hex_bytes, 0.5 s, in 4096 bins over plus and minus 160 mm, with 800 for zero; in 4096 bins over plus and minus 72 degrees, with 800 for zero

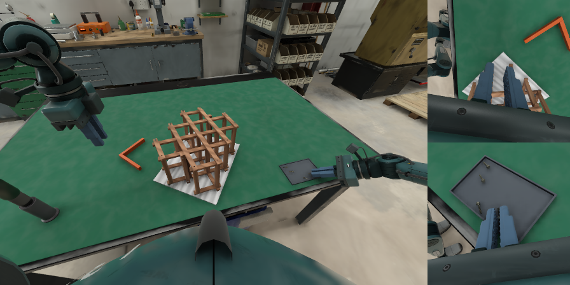R 403 525 356, -69 64 33, 43 0 90, 6. L -290 273 290, 0 100 1, -17 -1 99, 16. Base. Head 0 45. Camera 546, 0 71 71, 100 0 0

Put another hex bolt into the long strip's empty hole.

A6E6ED8067C374D759FFF800800800800800800DAA800800800800800
